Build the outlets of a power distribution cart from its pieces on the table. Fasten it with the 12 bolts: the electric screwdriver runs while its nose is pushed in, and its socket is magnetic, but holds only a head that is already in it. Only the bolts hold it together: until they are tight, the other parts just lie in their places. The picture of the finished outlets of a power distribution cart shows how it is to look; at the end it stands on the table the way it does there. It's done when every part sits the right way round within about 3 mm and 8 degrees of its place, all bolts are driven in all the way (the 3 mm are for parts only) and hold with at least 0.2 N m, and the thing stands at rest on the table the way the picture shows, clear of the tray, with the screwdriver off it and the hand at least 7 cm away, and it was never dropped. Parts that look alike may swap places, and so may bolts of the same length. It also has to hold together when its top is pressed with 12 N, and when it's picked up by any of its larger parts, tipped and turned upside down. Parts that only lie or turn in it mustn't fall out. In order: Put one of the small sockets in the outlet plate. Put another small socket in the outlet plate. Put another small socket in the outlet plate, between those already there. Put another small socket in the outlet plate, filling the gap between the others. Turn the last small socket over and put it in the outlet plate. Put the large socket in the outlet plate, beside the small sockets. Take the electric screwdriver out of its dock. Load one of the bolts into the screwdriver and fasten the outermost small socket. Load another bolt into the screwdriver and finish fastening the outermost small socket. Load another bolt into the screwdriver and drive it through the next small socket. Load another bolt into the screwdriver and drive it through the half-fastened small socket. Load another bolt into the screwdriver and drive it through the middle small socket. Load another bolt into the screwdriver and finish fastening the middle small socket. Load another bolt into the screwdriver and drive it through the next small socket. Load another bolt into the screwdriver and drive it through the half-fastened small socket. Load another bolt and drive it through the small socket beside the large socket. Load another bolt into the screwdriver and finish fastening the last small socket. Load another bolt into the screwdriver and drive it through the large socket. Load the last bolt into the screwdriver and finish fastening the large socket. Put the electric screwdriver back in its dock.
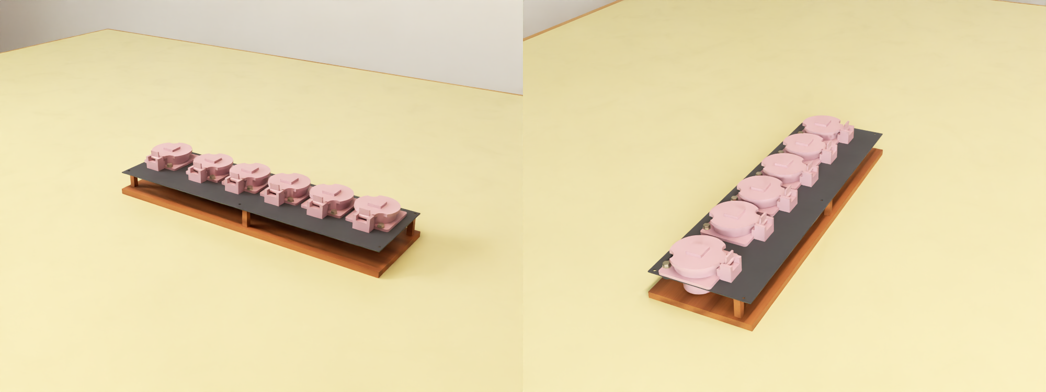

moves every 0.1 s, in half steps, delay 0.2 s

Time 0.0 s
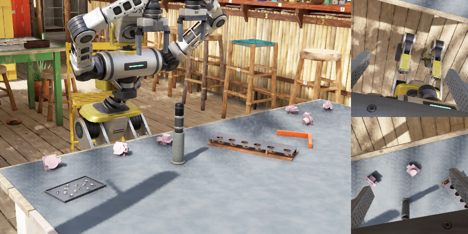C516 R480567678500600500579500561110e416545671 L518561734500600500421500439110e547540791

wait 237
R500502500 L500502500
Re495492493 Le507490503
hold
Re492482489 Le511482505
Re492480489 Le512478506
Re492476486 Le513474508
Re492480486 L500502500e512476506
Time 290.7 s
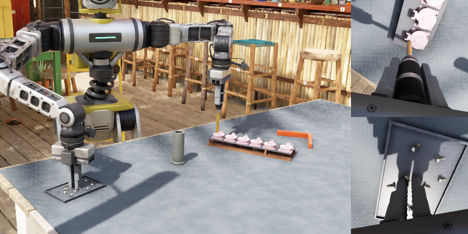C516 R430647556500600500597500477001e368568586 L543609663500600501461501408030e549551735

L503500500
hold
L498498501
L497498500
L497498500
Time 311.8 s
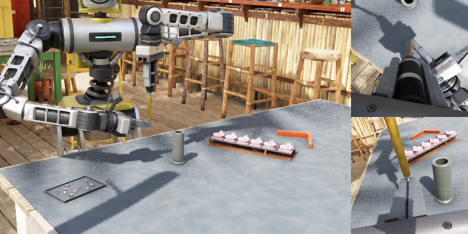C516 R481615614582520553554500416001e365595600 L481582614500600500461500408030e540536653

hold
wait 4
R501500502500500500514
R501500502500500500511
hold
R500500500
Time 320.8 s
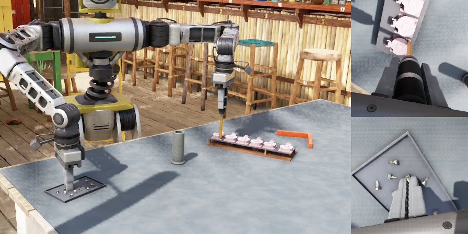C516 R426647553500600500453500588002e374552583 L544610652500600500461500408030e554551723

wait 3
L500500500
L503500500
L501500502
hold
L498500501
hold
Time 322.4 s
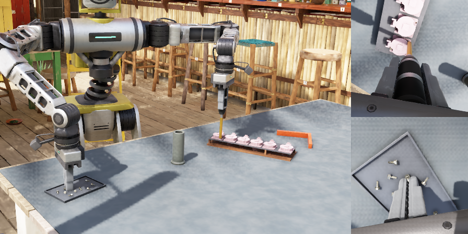C516 R426647553500600500453500588002e374552583 L545610652500600500461500408030e554551723

L501514502
hold
L500510500
hold
hold
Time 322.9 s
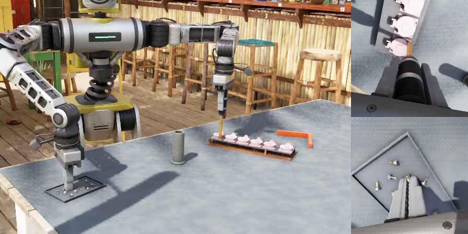C516 R426647553500600500453500588002e374552583 L544611652500600500461500408030e554551723

hold
L500510500
hold
L500510500
hold
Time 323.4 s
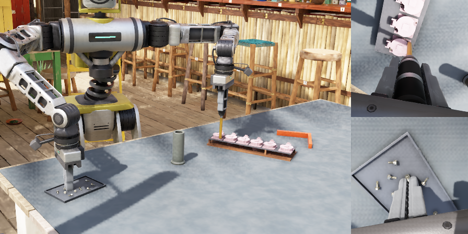C516 R426647553500600500453500588002e374552583 L544612652500600500461500408030e554551723

hold
hold
L503510500
hold
L501510502
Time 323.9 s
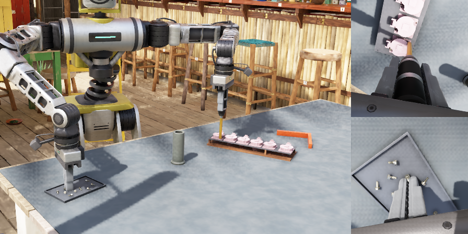C516 R426647553500600500453500588002e374552583 L544612652500600500461500408030e554551723

hold
hold
hold
hold
hold
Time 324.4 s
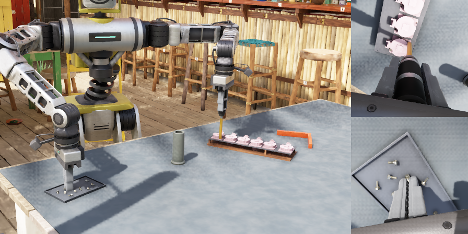C516 R426647553500600500453500588002e374552583 L544612652500600500461500408030e554551723

hold
hold
hold
L500510500
hold
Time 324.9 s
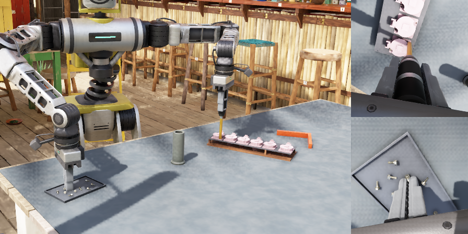C516 R426647553500600500453500588002e374552583 L544612652500600500461500408030e554551723

hold
hold
hold
hold
hold
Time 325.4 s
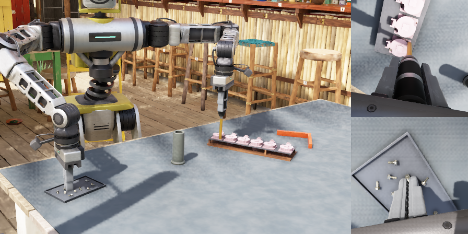C516 R426647553500600500453500588002e374552583 L544612652500600500462500407030e554551723

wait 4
L501506502
L501502502
L501502502
L500502500
hold
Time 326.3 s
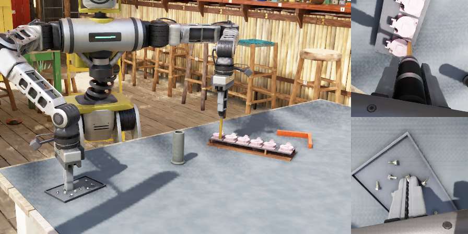C516 R426647553500600500453500588002e374552583 L544612652500600500461500408030e554551723

hold
hold
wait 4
R500498500
R500496500 L500504497503500500500
R501488502 L503504493508500501500
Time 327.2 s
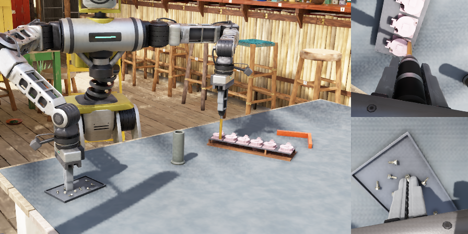C516 R426647553500600500453500588002e374552583 L544612652500600500461500408030e554551723

R503478500502498499500 L502504486517500503500
R505472504503494498500 L504506478524500503500e516498430
R509470509504488495500 L505508472531500502500
R512474514504482492500 L505512469534502503500
R514484517505474489500 L507512468535502505500e505504403
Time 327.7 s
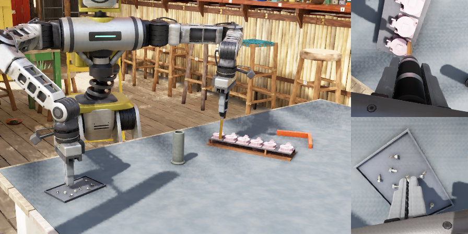C516 R427641554501600501450500587002e373549583 L545612648498599514462512408030e557551713

R518488522506468488500 L505508472532500504500
R519492523505466487500 L505502479524500503500
R519492523504466485500 L502492489513502501500
R518492522504466485500 L499474496502500499500
R519492523504466485500 L492462499493500497500
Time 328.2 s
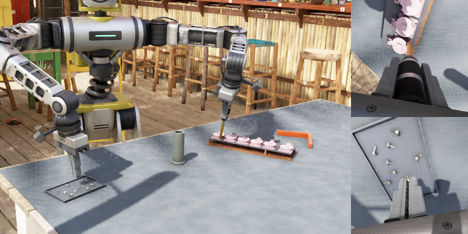C516 R432637559511599507429503570002e369548584 L546613640494591540460535415030e557552690

R519492523503466483500 L478452501486500498500
R518492522500468483500 L462448495483500497500
R517492520500468483500 L442450485483500497500
R519494521500468483500 L427456473484500499500
R519494521500468483500 L417460463487500499500e495480465
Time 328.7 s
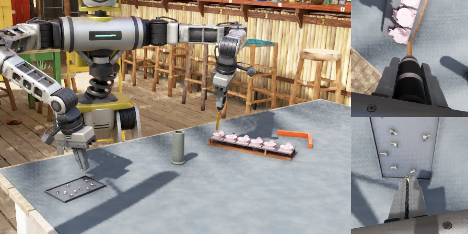C516 R437635565523596514412514545002e365551584 L540602639497595531461527412030e558550693

R521492522499468481500 L415462460487500499500
R518492522498468480500 L412460459487500499500
R519490521498468480500 L412460459487500499500
R519492523496470481500 L412462459487500499500
R518492522495470479500 L411464458487500499500
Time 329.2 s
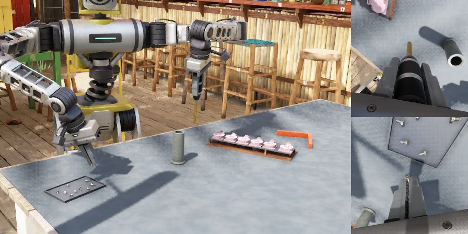C516 R442633570534592521406531516002e362555585 L517591630498598518461516409030e556545683

R516492523495470479500 L409464459487500499500
R519490523495470479500e495508503 L412464459487500499500
R519490523494470477500 L418466457487500499500
R519490523493472476500 L428470461489500498500
R519494523492472479500 L440482471492500499500
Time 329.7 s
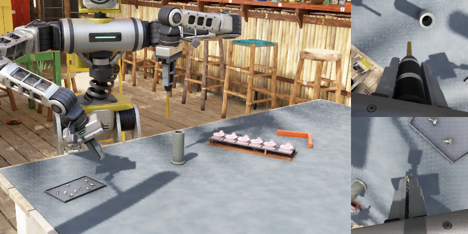C516 R447630576544585528413548488002e360559586 L493581619500600507461506408030e548538665

R519492523491472477500 L459490480493500500500
R520490525491474477500 L479496491496500501500
R518490522491474477500 L492500496
R519488521490474475500
R521490522489474474500
